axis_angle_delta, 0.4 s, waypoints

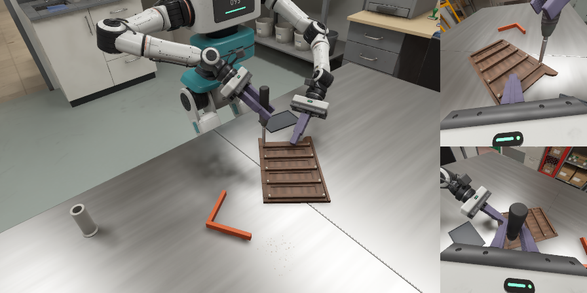R 534 -179 167, 66 39 -64, 50 -87 -1, 31. L 589 -104 37, 25 -78 -57, -95 -30 0, 0. Base. Camera 1119 -747 703, -65 41 -64, 58 81 -8

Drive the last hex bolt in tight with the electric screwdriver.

right position: 0.1 0.0 -0.6; rotation: -0.46 0.87 -0.17 0.5; gripper: 0.0
left position: -0.2 0.2 -1.3; rotation: 0.84 0.53 -0.11 1.6
base: 0.0 0.0 0.0
